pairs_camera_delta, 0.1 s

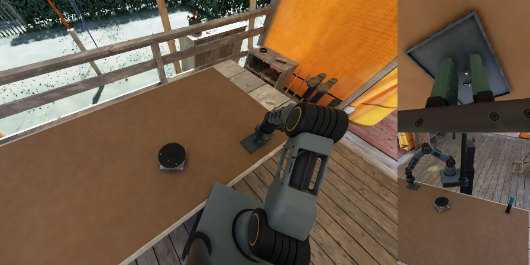R 373 40 825, 1 56 83, 25 80 -54, 19. Base. Head 25 56. Camera 736, 0 -56 -83

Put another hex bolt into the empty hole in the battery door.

position x=-1 y=+6 z=+8 rotation rx=+0.1 ry=+0.0 rz=+0.0 grip=-5 | base forward=+0 left=+0 turn_left=+0.0
